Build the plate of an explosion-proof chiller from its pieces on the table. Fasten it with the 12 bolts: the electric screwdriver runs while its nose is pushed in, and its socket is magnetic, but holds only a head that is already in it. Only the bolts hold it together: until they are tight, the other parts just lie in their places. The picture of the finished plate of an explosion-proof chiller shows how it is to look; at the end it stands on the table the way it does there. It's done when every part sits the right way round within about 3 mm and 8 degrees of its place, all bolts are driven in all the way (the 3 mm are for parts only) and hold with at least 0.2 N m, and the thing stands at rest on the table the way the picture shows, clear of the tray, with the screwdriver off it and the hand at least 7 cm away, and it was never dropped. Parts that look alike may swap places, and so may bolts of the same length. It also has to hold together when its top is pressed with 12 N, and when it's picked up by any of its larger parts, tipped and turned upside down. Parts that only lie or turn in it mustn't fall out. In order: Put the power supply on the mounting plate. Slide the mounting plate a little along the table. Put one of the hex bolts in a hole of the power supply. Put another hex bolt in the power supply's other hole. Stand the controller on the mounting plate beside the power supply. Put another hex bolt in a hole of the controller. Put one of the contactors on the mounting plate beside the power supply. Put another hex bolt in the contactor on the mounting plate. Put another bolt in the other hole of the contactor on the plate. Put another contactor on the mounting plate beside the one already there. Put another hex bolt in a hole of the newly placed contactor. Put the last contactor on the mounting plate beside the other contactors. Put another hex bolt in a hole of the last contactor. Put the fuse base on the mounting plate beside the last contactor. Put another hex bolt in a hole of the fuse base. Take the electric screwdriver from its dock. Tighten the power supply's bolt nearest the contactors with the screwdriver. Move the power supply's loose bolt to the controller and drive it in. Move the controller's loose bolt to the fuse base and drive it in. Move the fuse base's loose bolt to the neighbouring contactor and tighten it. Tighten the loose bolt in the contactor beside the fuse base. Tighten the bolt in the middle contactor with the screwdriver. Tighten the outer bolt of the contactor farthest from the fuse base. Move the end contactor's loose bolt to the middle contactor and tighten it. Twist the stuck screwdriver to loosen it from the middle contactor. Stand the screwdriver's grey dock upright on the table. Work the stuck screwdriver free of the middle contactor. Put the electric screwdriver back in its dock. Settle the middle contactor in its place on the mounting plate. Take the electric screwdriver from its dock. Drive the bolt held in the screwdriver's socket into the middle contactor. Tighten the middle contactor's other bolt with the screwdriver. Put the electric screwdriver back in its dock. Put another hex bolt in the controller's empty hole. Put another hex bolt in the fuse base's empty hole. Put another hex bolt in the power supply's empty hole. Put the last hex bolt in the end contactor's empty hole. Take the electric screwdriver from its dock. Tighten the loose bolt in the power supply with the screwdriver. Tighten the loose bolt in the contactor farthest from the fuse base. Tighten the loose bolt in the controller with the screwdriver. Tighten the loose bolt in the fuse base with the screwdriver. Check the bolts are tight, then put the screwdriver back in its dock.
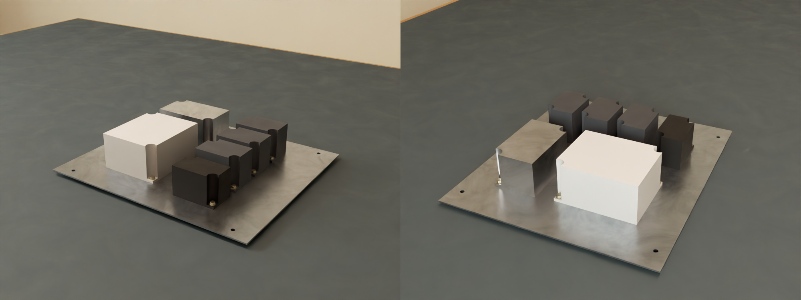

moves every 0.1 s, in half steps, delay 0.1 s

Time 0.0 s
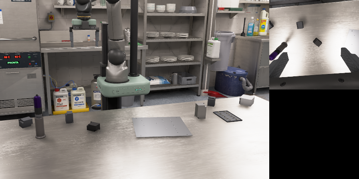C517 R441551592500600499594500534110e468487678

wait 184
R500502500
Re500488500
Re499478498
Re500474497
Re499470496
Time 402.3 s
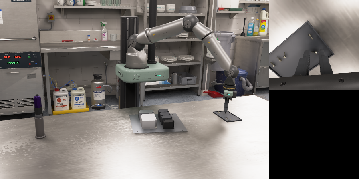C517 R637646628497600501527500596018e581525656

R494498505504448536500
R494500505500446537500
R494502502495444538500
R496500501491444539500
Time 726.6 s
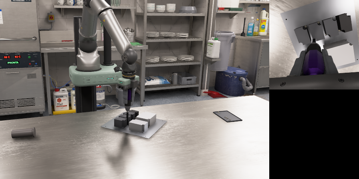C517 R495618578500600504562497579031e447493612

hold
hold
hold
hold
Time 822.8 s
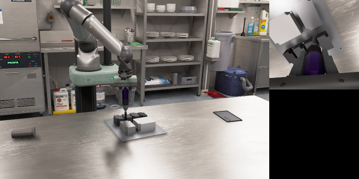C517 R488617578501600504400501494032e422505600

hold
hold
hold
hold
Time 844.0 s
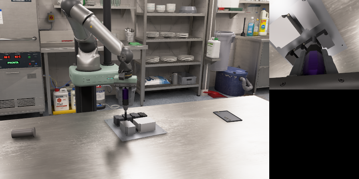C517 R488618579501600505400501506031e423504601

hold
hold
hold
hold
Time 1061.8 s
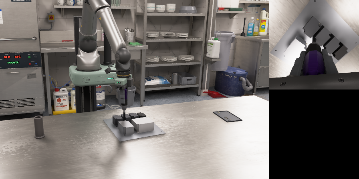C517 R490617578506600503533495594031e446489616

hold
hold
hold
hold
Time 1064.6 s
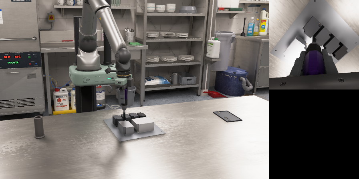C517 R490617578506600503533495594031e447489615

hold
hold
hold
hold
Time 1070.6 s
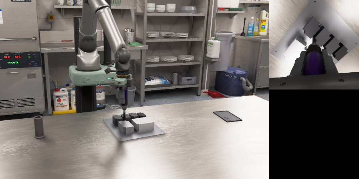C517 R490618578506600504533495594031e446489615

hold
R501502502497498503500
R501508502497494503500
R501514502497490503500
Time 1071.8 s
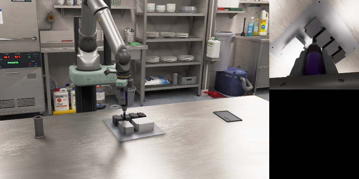C517 R490619578505600506521493597031e445491613

R497530490510500497500
R497530487512500495500
R496532485515502496500
R494532484516502494500
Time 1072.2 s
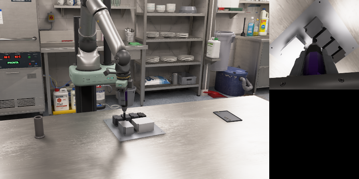C517 R490619576506599511520488597030e444493611

R492532491509502492500
R499500496503500500500
hold
hold
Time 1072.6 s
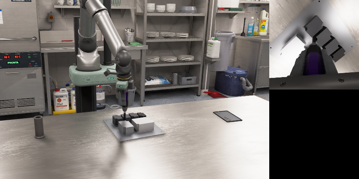C517 R491618575505599513520486597031e443495609

hold
hold
R495504497
R497506500
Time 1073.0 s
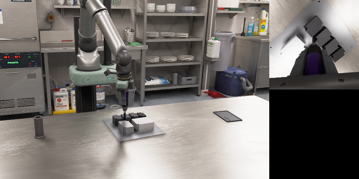C517 R491618575505599514520486597031e443495609

hold
R497504497
hold
R499506498
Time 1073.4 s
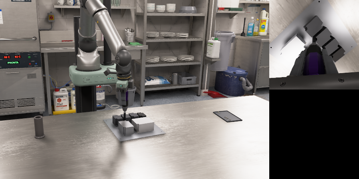C517 R491618575505599513521486597030e443495609

R499504498
hold
hold
hold
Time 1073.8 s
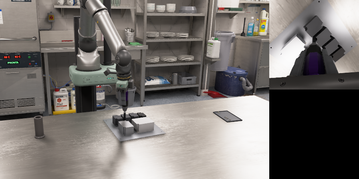C517 R491618575505599514521486597031e443495609

R499506498
R499504498
hold
hold
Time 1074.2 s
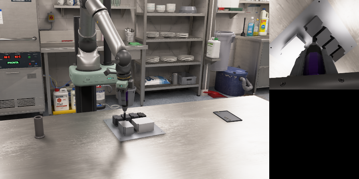C517 R491618575505599513521486597031e443495609

hold
hold
hold
R499506498
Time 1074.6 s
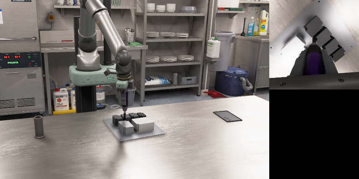C517 R491618575505599514521485597030e443495609

R499504498
hold
hold
hold
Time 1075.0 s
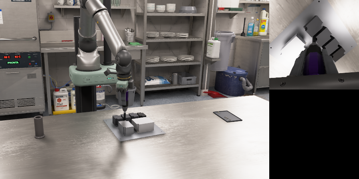C517 R491618575505599514521485597031e443495609

hold
R497504500
hold
R499504498
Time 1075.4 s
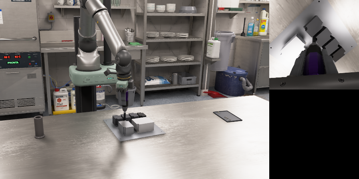C517 R491618575505599514521486597031e443495609

R497504500
hold
hold
hold
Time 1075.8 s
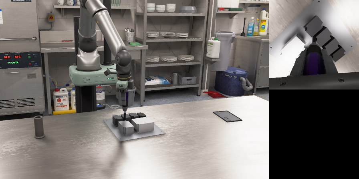C517 R491618575505599514521486597030e443495609

R498506501
R498504501
hold
hold
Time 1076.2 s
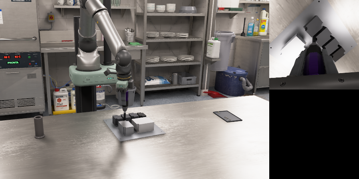C517 R491618575505599514521485597031e443495609

hold
hold
R497502500503500500500
R498504501
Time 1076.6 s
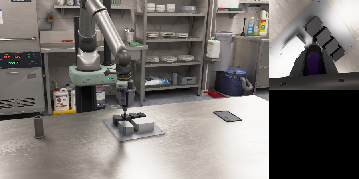C517 R491618575505599513521486597031e443495609

hold
hold
hold
hold
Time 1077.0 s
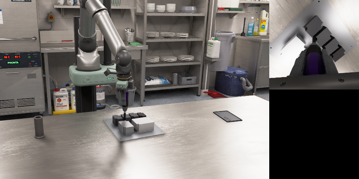C517 R491618575505599514521485597031e443495609

hold
hold
hold
hold
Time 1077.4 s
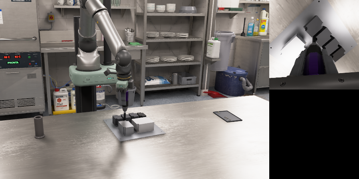C517 R491618575505599514521485597030e443495609

hold
hold
hold
hold
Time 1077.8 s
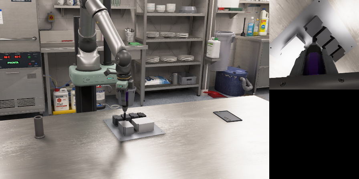C517 R491618575505599514521485597031e443495609

hold
hold
hold
hold
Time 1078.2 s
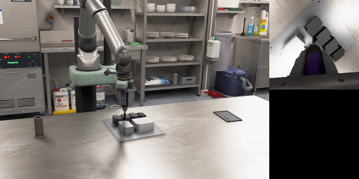C517 R491618575505599514521485597030e443495609

hold
hold
hold
hold
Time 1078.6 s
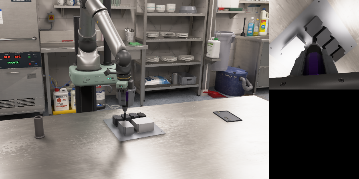C517 R491618575505599514521485597030e443495609

hold
hold
hold
hold
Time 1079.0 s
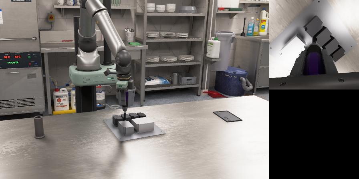C517 R491618575505599515521485597030e443495609

hold
hold
hold
hold
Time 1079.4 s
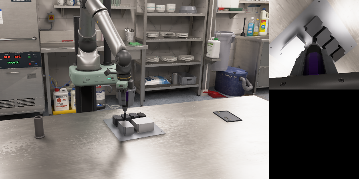C517 R491618575505599514521485597030e443495609

hold
hold
hold
hold
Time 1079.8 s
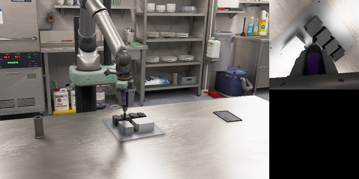C517 R491618575505599514521485597030e443495609

R498504501
R498504501
hold
R498504501
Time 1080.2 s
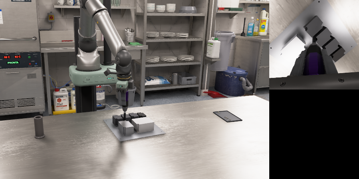C517 R491618575505599514521485597031e443495609

hold
hold
hold
hold
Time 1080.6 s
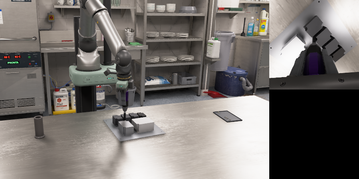C517 R491618575505599514521486597031e443495609

hold
hold
hold
hold
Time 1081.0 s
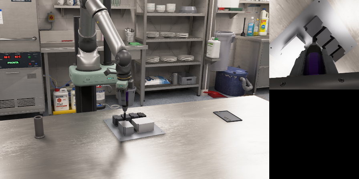C517 R491618575505599515521485597031e443495609

hold
hold
hold
hold
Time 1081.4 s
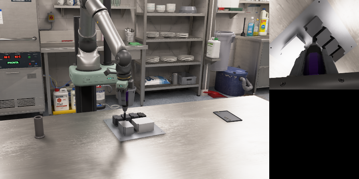C517 R491618575505599514521485597031e443495609

hold
R498506501
R500504500
hold
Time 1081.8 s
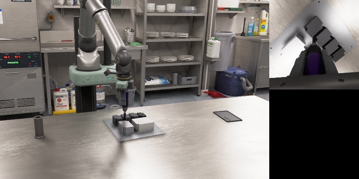C517 R491618575505599514520485597030e443495609

hold
hold
R498506501
R498506501
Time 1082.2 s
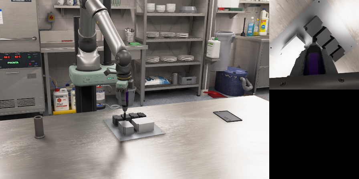C517 R491618575505599514521485597030e443495609

hold
hold
hold
hold
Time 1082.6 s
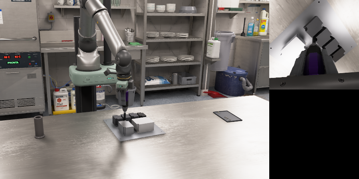C517 R491618575505599514521485597030e443495609

R500502500
R499498498
R499496498
R499496498
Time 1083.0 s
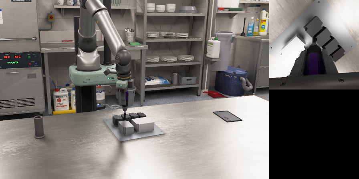C517 R491617575505599514521486597031e443495609

R499492498
R500490497
R500488497
hold
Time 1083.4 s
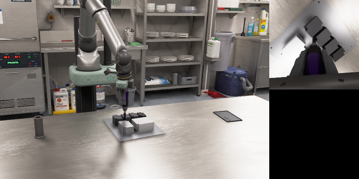C517 R491617575505599514521485597030e443495609

hold
hold
hold
hold
